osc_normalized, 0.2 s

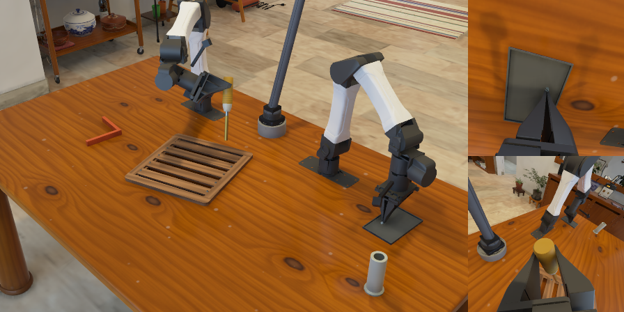R 207 1 253, -45 81 -37, 66 59 46, 31. L 158 572 16, 0 0 -100, 0 -100 0, 1. Camera 1321 1198 1026, -58 -61 -54, -72 69 -2

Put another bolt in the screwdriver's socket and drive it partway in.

[0.000, 0.000, 0.000, 0.000, 0.000, 0.000, 0.44, 0.001, -0.001, 0.090, 0.003, -0.003, 0.000, 1.00]
